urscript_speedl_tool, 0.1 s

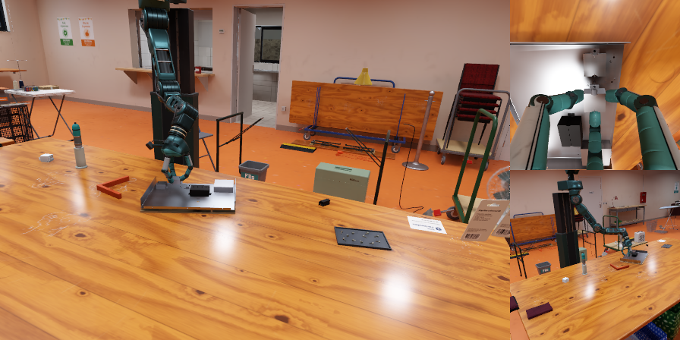R -274 437 1106, -1 100 0, 46 0 89, 32, tips 0 -27 151, 22 13 151, -18 10 149. Base. Camera 494, 2 34 94, 100 -5 0

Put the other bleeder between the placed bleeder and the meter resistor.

speedl(in_tool([-0.003, 0.005, 0.040, 0.00, 0.00, 0.00]), a=5)
rq_move(226)
set_thumb([0.000, 0.000, 0.000])
set_index([-0.002, -0.001, 0.010])
set_middle([0.000, 0.000, 0.000])
set_base([0.000, 0.000, 0.00])
